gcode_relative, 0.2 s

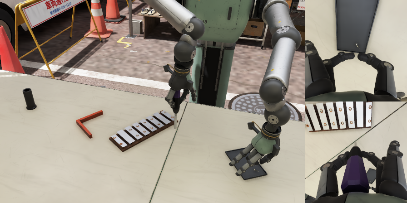R 571 -82 175, -8 -8 -99, -83 55 2, 21, tips 0 -21 144, 23 87 142, 0 17 145, -23 78 145. L 690 253 49, -5 -3 -100, -58 82 0, 6, tips 0 13 129, 23 -101 131, 0 -11 130, -23 -103 129. Base. Camera 1503 81 808, -80 -23 -56, -28 96 1

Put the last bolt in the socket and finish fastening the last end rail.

T1 G91 G1 X0.0 Y0.0 Z0.0 A0.0 B0.0 C0.0 S6.2
T2 G91 G1 X-0.4 Y0.0 Z-1.3 A-0.3 B0.0 C4.2 S6.3
